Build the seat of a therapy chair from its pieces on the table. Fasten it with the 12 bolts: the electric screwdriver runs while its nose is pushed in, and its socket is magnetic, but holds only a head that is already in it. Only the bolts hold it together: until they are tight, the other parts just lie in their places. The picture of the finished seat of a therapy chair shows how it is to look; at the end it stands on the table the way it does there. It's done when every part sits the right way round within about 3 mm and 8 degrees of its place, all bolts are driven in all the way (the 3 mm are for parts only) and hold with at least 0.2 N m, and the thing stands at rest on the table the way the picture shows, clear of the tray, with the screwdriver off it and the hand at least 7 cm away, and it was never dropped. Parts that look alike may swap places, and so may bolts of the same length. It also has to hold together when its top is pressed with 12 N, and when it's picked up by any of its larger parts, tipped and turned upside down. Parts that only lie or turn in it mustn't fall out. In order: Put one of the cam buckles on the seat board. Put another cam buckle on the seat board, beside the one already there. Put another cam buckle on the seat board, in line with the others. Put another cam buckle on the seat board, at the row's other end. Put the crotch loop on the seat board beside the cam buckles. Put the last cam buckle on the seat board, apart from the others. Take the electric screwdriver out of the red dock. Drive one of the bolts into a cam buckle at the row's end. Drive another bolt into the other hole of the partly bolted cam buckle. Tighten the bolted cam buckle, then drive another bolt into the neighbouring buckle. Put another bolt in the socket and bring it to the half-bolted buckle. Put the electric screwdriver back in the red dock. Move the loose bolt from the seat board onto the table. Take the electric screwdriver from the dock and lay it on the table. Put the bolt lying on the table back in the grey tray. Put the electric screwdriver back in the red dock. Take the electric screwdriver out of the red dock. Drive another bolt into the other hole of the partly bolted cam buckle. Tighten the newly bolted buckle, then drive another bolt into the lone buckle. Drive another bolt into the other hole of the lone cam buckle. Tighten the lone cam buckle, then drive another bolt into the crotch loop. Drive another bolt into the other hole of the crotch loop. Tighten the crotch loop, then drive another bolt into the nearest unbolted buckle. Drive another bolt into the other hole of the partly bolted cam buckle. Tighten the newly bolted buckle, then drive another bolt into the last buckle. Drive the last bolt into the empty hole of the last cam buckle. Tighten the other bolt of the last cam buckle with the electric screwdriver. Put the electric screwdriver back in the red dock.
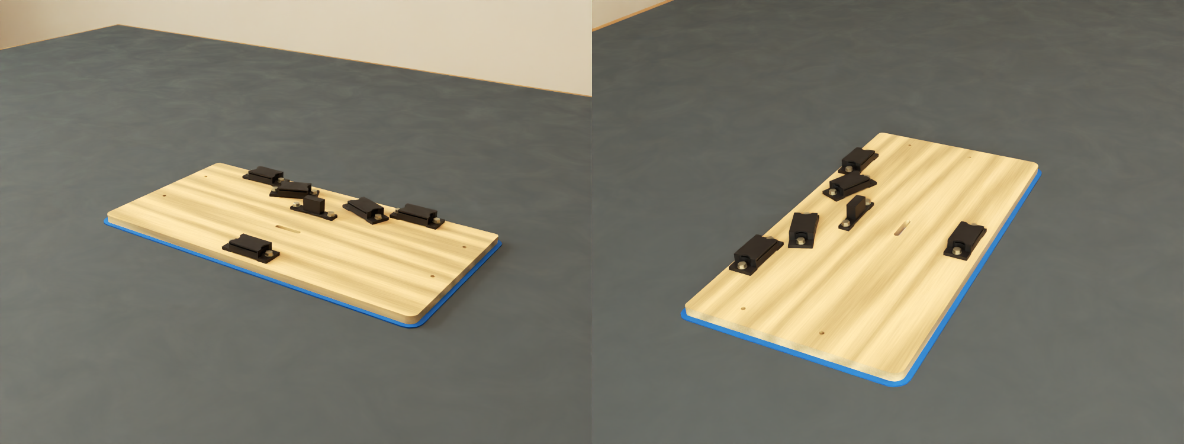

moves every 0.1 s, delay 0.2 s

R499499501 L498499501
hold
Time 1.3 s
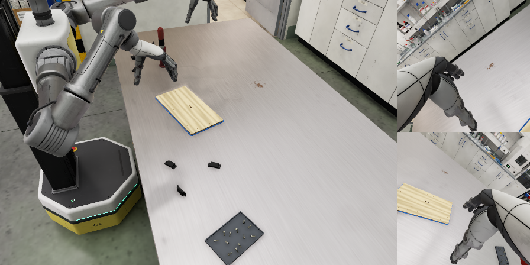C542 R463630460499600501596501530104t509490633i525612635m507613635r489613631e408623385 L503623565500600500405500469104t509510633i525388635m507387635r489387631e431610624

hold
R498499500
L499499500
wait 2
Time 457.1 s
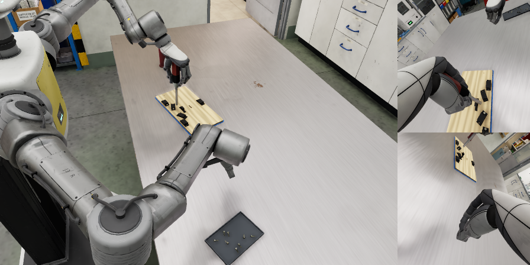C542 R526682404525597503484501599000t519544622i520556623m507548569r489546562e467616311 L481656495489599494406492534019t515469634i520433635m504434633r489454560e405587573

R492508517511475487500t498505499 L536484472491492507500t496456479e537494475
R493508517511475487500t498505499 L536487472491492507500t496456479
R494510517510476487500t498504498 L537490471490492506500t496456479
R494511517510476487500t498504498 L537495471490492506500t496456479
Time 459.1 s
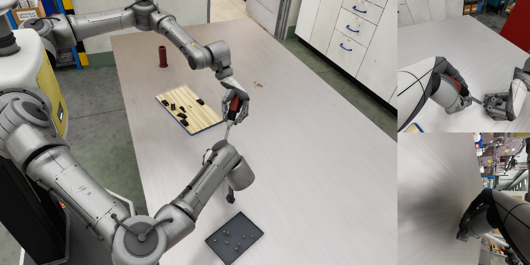C542 R521696425534567565412499547000t519544622i520556623m507548569r489546562e469642320 L528664446473578443404472507019t515469634i520433635m504434633r489454560e449604533

Rt498504498 Lt496456479
Rt498504498 Lt496456479
Rt498504498 Lt496456479
Rt498504498 Lt496456479
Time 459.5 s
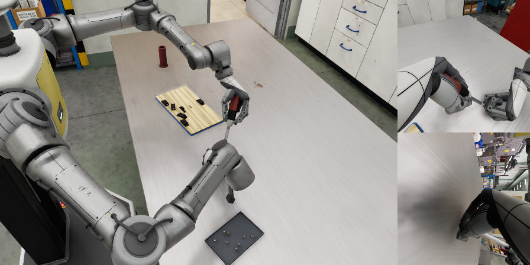C542 R521696425535567565412499547000t519544622i520556623m507548569r489546562e469642320 L528664446473578443404472507019t515469634i520433635m504434633r489454560e449604533

Rt498504498 Lt496456479
Rt498504498 Lt496456479
Rt498504498 Lt496456479
Rt498504498 Lt496456479
Rt498504498 Lt496456479
Rt498504498 Lt496456479
Rt498504498 Lt496456479
Rt498504498 Lt496456479
Rt498504498 Lt496456479
Rt498505499 Lt496456479
Rt498505499 Lt496456479
Rt498504498 Lt496456479
Rt498504498 Lt496456479
Rt498504498 Lt496456479
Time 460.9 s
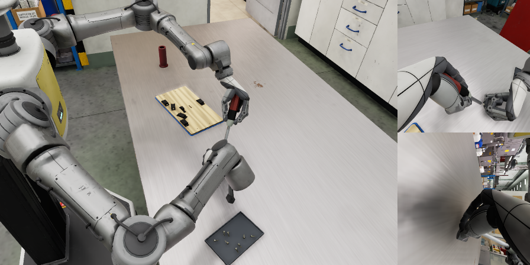C542 R521696425535567565412499547000t519545622i520556623m507548569r489546562e469642320 L528664446473578443404472507019t515469634i520433635m504434633r489454560e449604533

Rt498504498 Lt496456479
Rt498504498 L498502498t496456479
Rt498504498 L497507494t496456479
Rt498504498 L497511492t496456479
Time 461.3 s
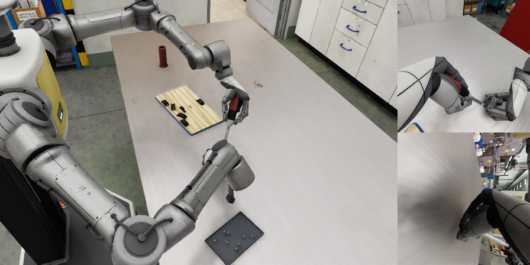C542 R521696425535567565412499547000t519545622i520556623m507548569r489546562e469642320 L528664446473578443404472507019t515469634i520433635m504434633r489454560e449604533

Rt498504498 L496512492t496456479
Rt498504498 L496509494t496456479
Rt498504498 L497506497t496456479
Rt498504498 L498504498t496456479
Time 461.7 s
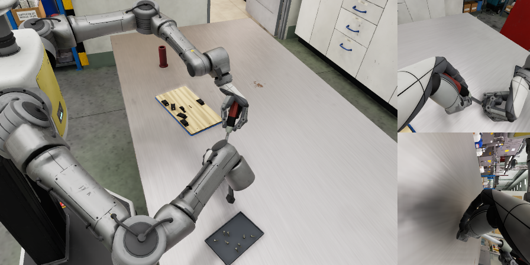C542 R521696425535567565412499547000t519544622i520556623m507548569r489546562e469642320 L527669442473578443404472507019t515469634i520433635m504434633r489454560e450607531

Rt498504498 L497503498t496456479
R499498500500499500500t498504498 L497502498t496456479
Rt498504498 L497502498t496456479
Rt498505499 L497503497t496456479
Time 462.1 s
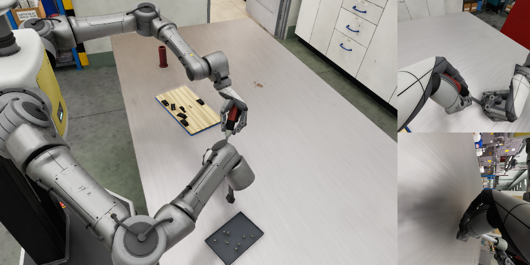C542 R521696425534567566412499547000t519544622i520556623m507548569r489546562e469642320 L527671441473578443404472507019t515469634i520433635m504434633r489454560e450608530

Rt498505499 L496503497t496456479
R499498502t498504499 L496503497t496456479
Rt498504498 L497503497t496456479
Rt498504498 L497504496t496456479
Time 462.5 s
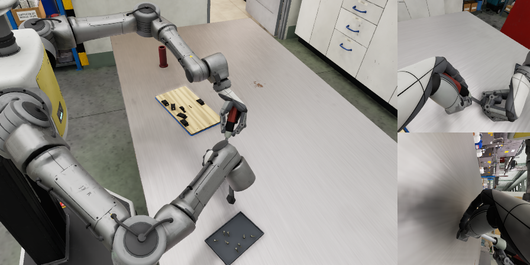C542 R521697424534567566411499546000t519545622i520556623m507548569r489546562e469643320 L527672440473578443404472507019t515469634i520433635m504434633r489454560e450609530

Rt498504498 L496504497t496456479
Rt500504498i500496498 L496503497t496456479
L496502498t496456479
Rt500504499 L497500498t496456479
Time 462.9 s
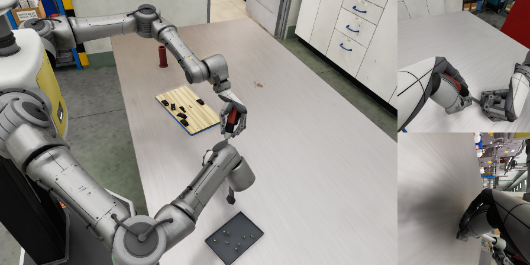C542 R521697424534567566411499546000t519545622i520557624m507548569r489546562e469643320 L527673440473578444404472507019t515469634i520433635m504434633r489454560e450609530

Rt500503500 L498499499t496456479
Rt500503500 L498498500t496456479
L498498501t496456479
Rt500503499 L498498501t496456479
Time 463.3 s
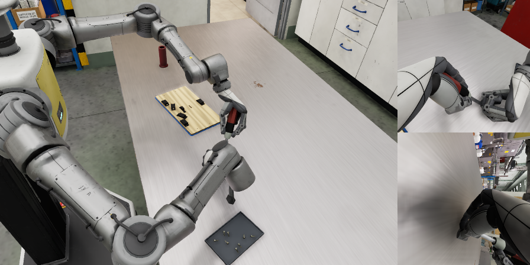C542 R521697424534567566411499546000t519547621i520556623m507548569r489546562e469643320 L527673440473578444404472507019t515469634i520433635m504434633r489454560e450609530

Rt500503499 L498497501t496456479
Rt500503499 L498495502t496456479
Rt500503499 L499492504t496456479
Rt500503499 L501488507t496456479
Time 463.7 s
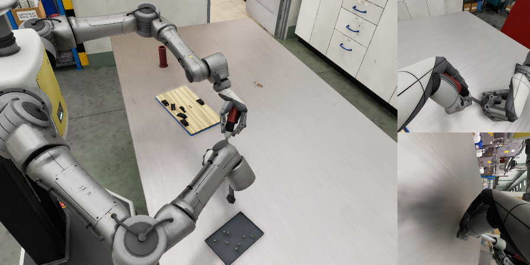C542 R521696425534567566411499546000t519547621i520557623m507548569r489546562e469643321 L527672441473578443404472507019t515468634i520433635m504434633r489454560e450609530

Rt500503499 L503482511t496456479e499491502
Rt500503499e501502503 L505477515t496456479
Rt500503499 L506473519t496456479e497489504
Rt500503499 L504475518t496456479
